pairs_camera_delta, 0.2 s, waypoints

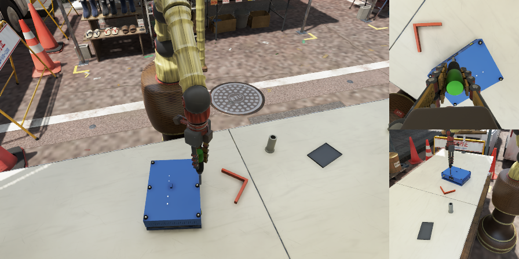R 16 115 876, 4 73 69, -51 60 -61, 30. Base. Camera 961, -4 -71 -70

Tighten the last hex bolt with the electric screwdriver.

position x=-5 y=+7 z=-5 rotation rx=+3.2 ry=+0.4 rz=+0.2 grip=-30
